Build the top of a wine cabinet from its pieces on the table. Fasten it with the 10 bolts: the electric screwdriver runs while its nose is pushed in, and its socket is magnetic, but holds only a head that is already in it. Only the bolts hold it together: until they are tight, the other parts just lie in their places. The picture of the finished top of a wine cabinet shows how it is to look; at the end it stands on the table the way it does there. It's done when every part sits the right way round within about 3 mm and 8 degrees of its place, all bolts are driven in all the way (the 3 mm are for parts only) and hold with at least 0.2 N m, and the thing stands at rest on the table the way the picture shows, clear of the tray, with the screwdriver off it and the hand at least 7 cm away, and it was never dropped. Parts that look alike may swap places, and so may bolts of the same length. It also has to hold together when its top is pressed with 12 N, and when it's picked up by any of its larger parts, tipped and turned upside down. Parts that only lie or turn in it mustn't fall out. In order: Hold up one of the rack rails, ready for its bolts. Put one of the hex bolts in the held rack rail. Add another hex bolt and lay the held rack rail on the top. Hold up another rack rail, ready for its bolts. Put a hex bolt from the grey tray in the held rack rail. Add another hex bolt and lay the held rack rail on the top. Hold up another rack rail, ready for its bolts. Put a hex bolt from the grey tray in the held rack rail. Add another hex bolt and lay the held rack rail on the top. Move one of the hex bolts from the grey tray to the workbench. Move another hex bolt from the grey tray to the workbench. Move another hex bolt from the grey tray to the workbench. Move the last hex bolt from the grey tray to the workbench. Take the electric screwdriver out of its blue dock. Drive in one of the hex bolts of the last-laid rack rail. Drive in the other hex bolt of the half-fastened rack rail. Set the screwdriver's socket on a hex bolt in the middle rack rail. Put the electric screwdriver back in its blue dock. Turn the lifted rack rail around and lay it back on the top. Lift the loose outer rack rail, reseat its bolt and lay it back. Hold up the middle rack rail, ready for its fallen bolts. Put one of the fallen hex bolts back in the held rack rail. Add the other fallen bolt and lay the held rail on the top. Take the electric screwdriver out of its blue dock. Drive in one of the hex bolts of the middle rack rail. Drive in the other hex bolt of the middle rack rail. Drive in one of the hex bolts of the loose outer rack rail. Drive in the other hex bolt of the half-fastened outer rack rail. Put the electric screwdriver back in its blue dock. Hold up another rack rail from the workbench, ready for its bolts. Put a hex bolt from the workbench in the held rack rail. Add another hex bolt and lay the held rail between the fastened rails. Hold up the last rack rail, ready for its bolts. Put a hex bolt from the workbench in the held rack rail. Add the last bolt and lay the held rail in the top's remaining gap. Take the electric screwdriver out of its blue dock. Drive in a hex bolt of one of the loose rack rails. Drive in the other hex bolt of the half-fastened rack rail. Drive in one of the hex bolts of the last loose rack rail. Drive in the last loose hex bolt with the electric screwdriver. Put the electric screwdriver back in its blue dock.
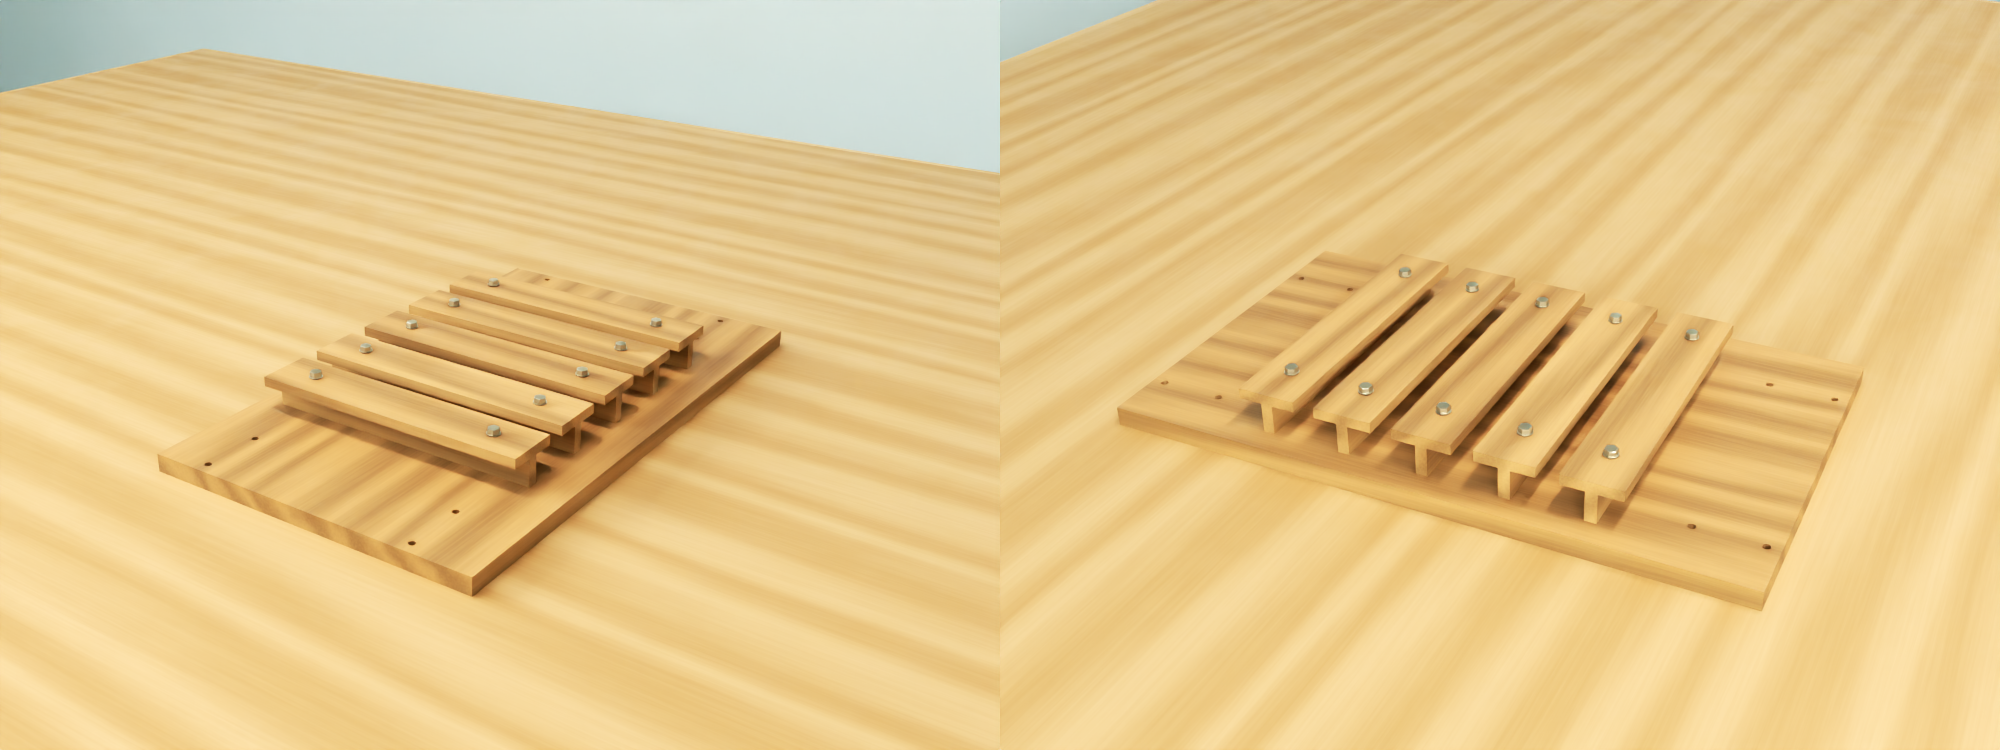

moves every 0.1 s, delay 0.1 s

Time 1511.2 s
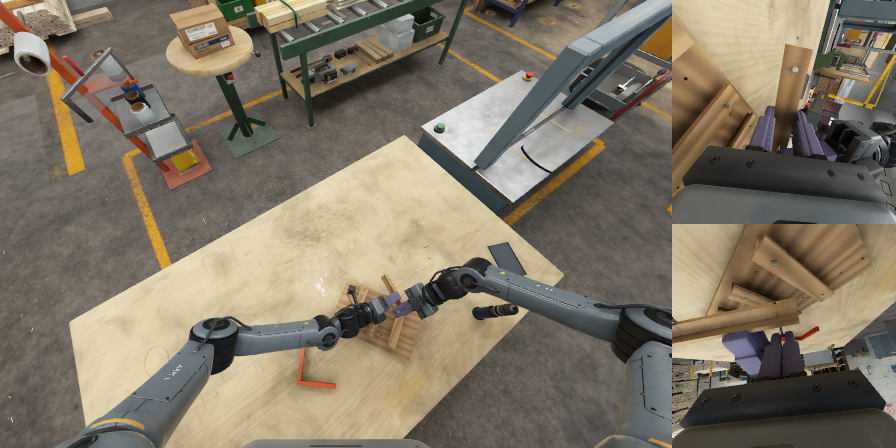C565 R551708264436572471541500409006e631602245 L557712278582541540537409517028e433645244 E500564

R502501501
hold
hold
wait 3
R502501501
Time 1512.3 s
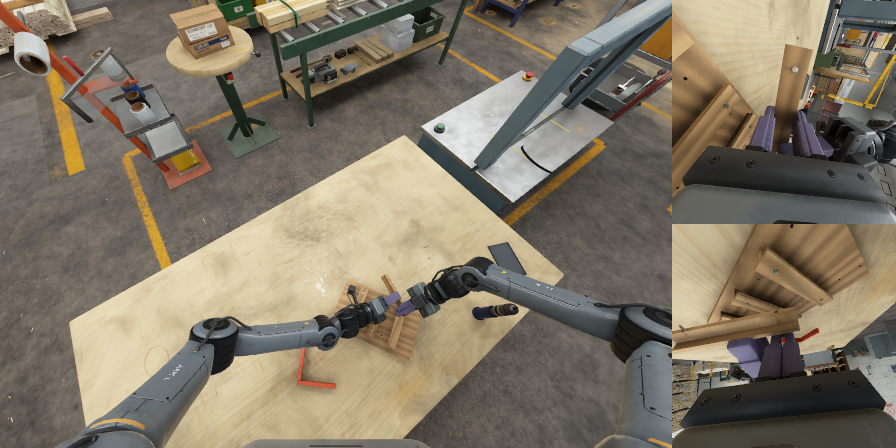C565 R553709265436572471541500409006e631603245 L557712278582541540537409517028e433645244 E500564

R504502502
R503502502
R502501501
hold
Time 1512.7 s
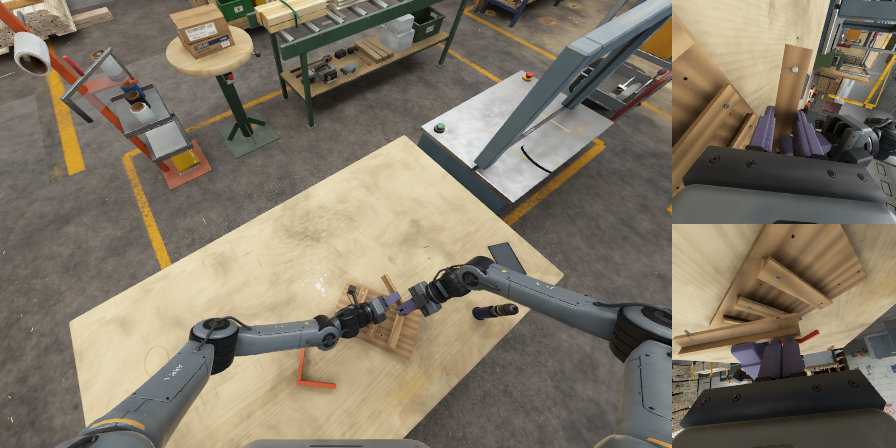C565 R555710266436572471541500409006e631603245 L557712278582541540537409517028e433645244 E500564

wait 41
R500500500500500500514
R500500500500500500508
hold
hold
hold
hold
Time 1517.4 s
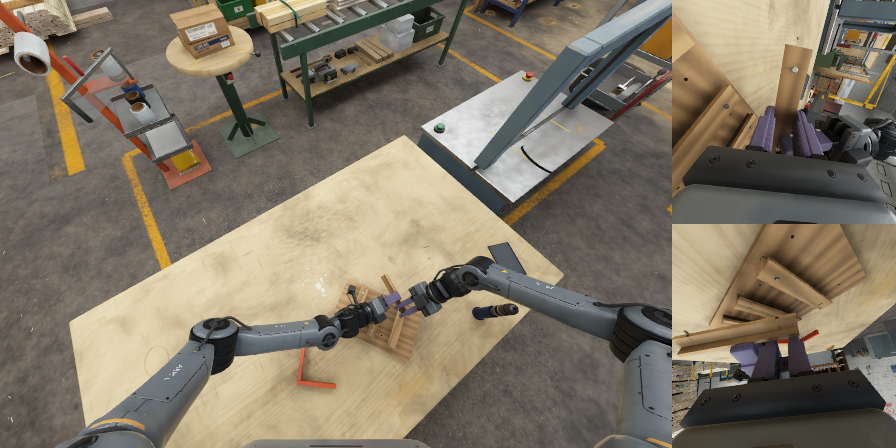C565 R555710266436572471541500409019e631603245 L557712278582541540537409517028e433645244 E500564

hold
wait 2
R501499500
R502496501
R503491501
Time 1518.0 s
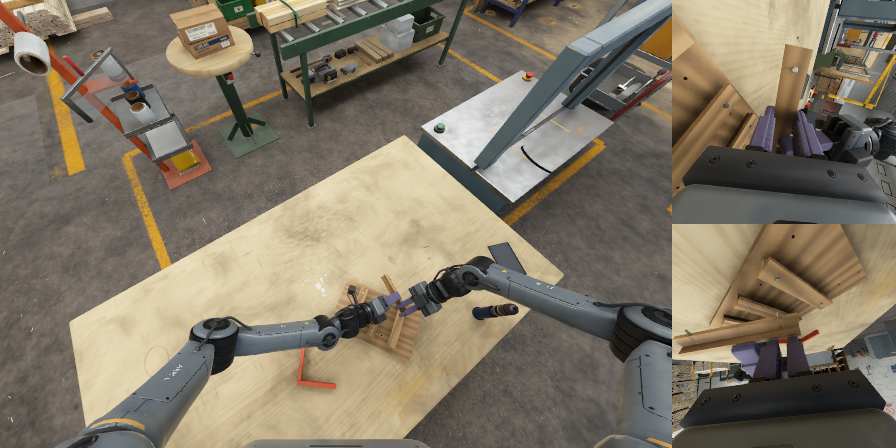C565 R555709266436572471541500409014e631602245 L557712278582541540537409517028e433645244 E500564

R504486502
R507482504501500498500
R511482506502500496500 L498500500499500501500
R515486507503501493500 L492501499499501504500
